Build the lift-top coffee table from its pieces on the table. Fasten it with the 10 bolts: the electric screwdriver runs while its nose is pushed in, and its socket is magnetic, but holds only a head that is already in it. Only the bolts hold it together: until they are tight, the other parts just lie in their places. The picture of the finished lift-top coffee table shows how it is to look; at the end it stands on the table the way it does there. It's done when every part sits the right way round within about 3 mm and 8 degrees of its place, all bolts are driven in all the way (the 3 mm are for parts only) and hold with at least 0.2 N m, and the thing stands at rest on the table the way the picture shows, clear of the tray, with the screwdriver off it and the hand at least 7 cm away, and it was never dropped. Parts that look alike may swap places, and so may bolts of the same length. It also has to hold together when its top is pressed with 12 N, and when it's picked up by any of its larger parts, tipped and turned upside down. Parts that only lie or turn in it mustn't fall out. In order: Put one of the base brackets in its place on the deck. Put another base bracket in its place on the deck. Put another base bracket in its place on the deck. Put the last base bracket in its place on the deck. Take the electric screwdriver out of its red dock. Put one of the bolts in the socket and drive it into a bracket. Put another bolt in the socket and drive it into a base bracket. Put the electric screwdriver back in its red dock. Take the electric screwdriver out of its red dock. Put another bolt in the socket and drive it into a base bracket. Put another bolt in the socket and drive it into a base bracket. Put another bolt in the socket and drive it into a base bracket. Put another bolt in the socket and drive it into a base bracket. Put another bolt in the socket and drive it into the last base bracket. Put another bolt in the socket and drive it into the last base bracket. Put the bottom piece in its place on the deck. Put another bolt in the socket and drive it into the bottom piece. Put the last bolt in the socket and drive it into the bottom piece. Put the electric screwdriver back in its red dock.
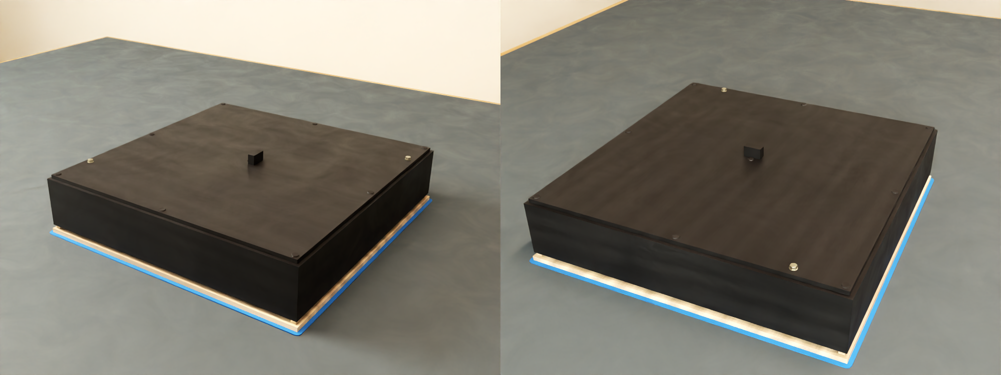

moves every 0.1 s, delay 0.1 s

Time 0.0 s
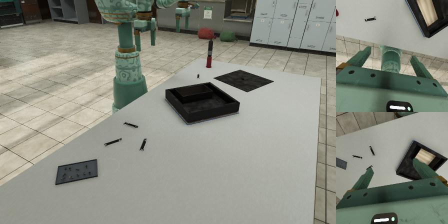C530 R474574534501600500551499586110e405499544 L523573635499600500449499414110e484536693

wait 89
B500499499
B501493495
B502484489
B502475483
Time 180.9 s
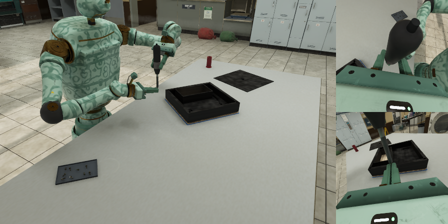C530 R487626525589520542543500410002e385617452 L486595522464568436413500549035e505591622

L501500500500494500500
L500500501500486500500
L499499501500482500500
L499499500500481500500
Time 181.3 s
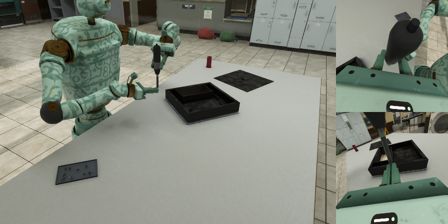C530 R487626524588520542543500410002e385617452 L486595522468567433410500543035e505591624

L500500499500481500500
L501500500500481501500
L501499501500482501500
L500500501500482500500
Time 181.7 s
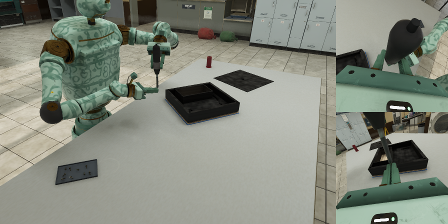C530 R487626524588520542543500410002e385617452 L487595522492567427401500511035e506588627

L500500500500481500500
L500500500500481501500
L500500500500482501500
L501500501500482501500
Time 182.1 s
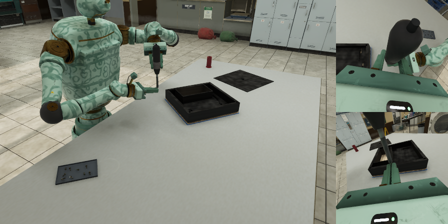C530 R487626524589520542543500410002e385617452 L487595522513567427402500482035e506583625

L500500501500482501500
L499500501501481500500
L499499500501481500500
L500499500500481501500e497483478
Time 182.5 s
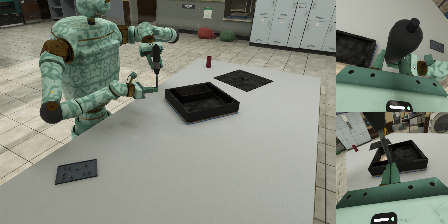C530 R487626525588519542543500410002e385617452 L488596522533567434411500455035e506576618

L500499502500481501500
L500499503500482501500
L499499501500488501500
hold
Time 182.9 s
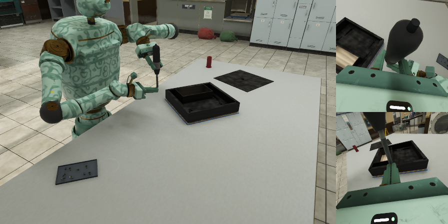C530 R487625525589519542543500410001e385617452 L489596523551567446427500432035e505568609

L498498500
hold
hold
hold
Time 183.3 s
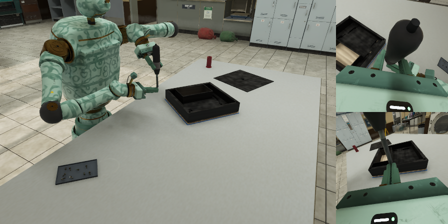C530 R487625525589519542543500410002e385616452 L489595522553567448430500429035e504566607

hold
hold
hold
hold
hold
L498498501
L498497501
hold
hold
hold
hold
hold
hold
hold
hold
hold
L498497501
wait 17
R500500500
hold
R501500500500501501514
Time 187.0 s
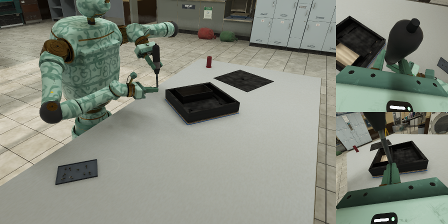C530 R487625525589519543543500410002e385616452 L489595522553567448430500429035e504565607

R501501500500501501510
R500500501500500500500
L500498500
hold
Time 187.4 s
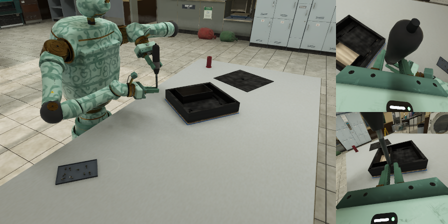C530 R487625524589519542543500410012e385616452 L488595523552568448430500429035e504565607

hold
R498500500
R496500499
R492500497
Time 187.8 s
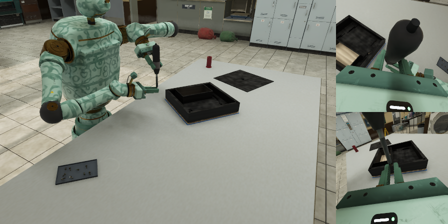C530 R487625524589519542543500410012e385616452 L488595522552568448430500429035e504565607

R485500493
R478501489501500501500 L501499502
R472502485503501502500 L504500505
R471503482506503505503 L510503510
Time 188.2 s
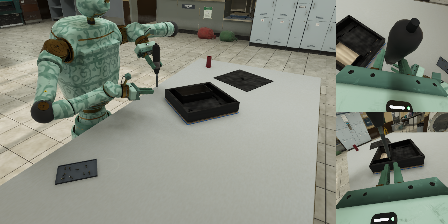C530 R479626520589520542542502409012e378615450 L489595523552568448430500429035e504566608

R474504479511506510500 L517507517
R479505477517510515495 L524510523500501500500
R484505475522514518500 L530512528
R487506474525516520500 L534514532
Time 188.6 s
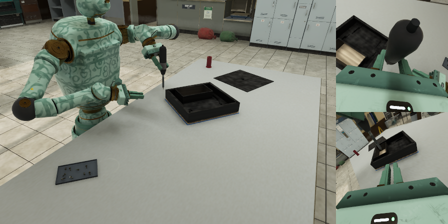C530 R469628510589528536529527408009e363610447 L498599531551568448429500430035e506571618

R488506473526518520500 L534515532500501499500
R488505473526520519500 L533514531
R488506473526521519500 L529512527
R488506473527522518500 L522509521500501500500
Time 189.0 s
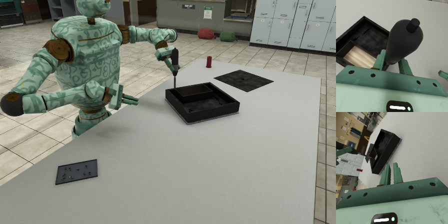C530 R463630498587542525490565425009e355604445 L513606544551568447428500431035e504581640

R487506474527523516500 L515506515
R487506474526523515500 L509503509
R487506473525524515500 L503500504
R487506473525526515500
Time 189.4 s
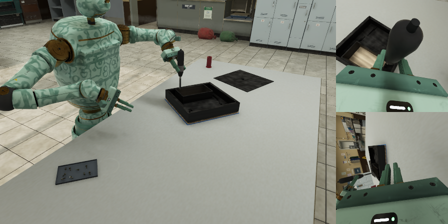C530 R458633487582555516452581467009e349598444 L519609550551568447427500431035e501584650

R487505474525527514500
R486505474525527513500
R486506474524527513500
R486506474524528512500
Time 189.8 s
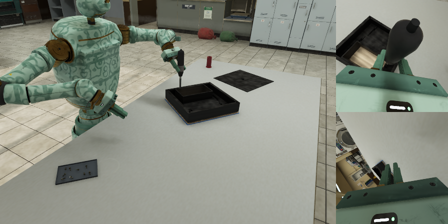C530 R452636475573567508433571522009e345592444 L519609550551568447427500431035e501584650

R486505474523529512500
R486505474522529512500
R486505474521529512500
R486505474520529511500
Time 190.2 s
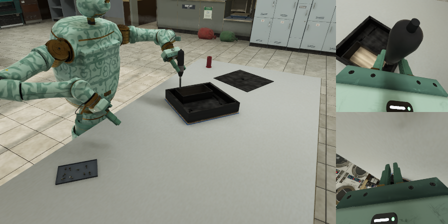C530 R447638463562578503443542571009e342587444 L519609550551568447427500431035e501584650

R486505475519530511500
R485504475518530511500
R485504475517530512500
R485505475516531512500
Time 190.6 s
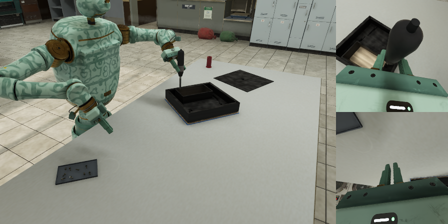C530 R440640451549587502479510597009e341584444 L519609550551568447427500431035e501584650

R486505476514531512500
R485505476512531512500
R485505476511531512500
R485505476510531511500
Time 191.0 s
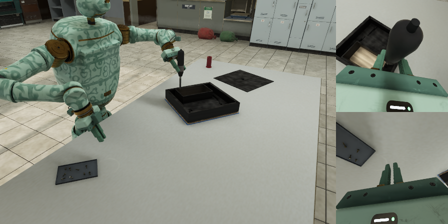C530 R435643441535594502521490597009e343585444 L519609550551568447427500431035e501584650

R485505475508531512500
R485506475506531512500
R485508475504531512500
R486510477503530511500
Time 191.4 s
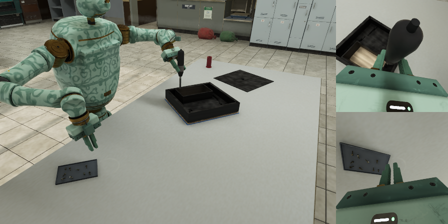C530 R427646429517599502570487570009e347587443 L519609550551568447427500431035e501584650

R487512479501527510500
R489512483500522509500
R493508489499514506500
R496505493499508503500
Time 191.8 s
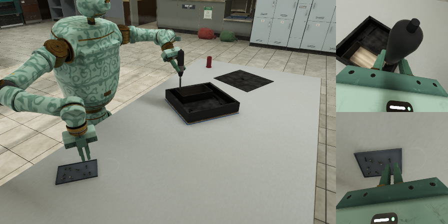C530 R422651420503600501592497539009e352591442 L519609550551568447427500431035e501584650

hold
hold
hold
hold
hold
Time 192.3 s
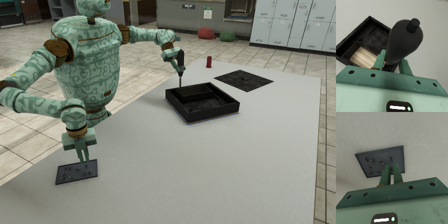C530 R421652419501600500594499535009e353591442 L519609550551568447427500431035e501584650

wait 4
L499500501
L498502501499500500500
L497507501
L497514501
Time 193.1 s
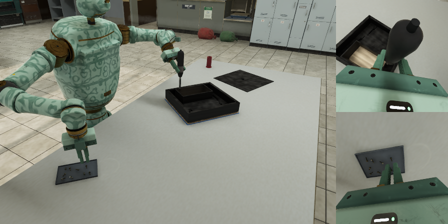C530 R421652419501600500594499535009e353591442 L519610550551567446427499431035e501584651

L498520501
L499525501
L499525501
L499520501
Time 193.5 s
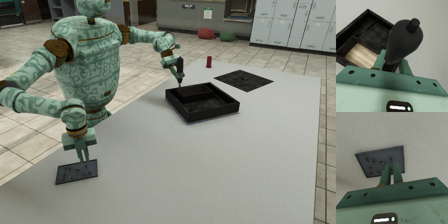C530 R421652419501600500594499535009e353591442 L519620550551568446427499431035e500589651

L499513501
L499507501
hold
L499499500
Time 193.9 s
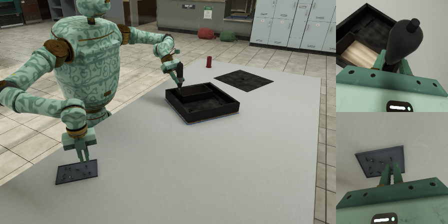C530 R421652419501600500594499535009e353591442 L519626550550568446427499431035e499593652

hold
hold
hold
hold
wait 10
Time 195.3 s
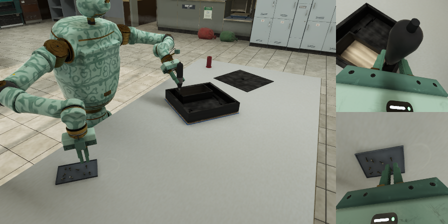C530 R421652419501600500594499535009e353591442 L519626550550568446427499431035e499593652

hold
hold
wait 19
R499502500500499500500 L500500501
R499505500500497500500 L501502501
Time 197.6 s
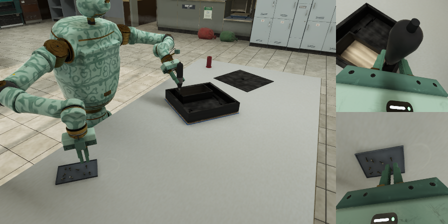C530 R421652419501600500594499535009e353591442 L519626550550568446427499431035e499593652

R500510499500496500500 L501503501
R501514499499495500500 L501503502
R501514499499496500500 L500502501
R499512500 L500500500
